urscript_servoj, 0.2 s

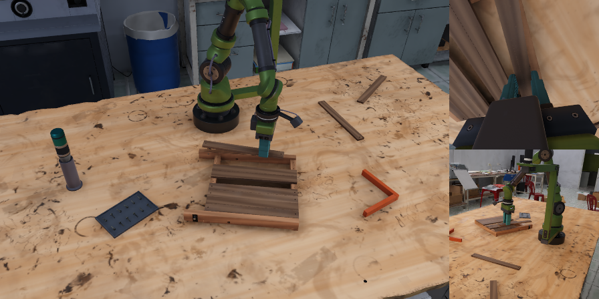R joints -53 14 -43 131 3 46 108, 292 69 71, 0 0 -100, -86 51 0, 26. Camera 1163 -335 857, -74 23 -64, 30 95 0
servoj([-0.9166, 0.2528, -0.7428, 2.2804, 0.0560, 0.8068, 1.8846])
rq_move(183)

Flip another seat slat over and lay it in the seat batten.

servoj([-0.9002, 0.3040, -0.6555, 2.2142, 0.0825, 0.8192, 1.8412])
rq_move(194)
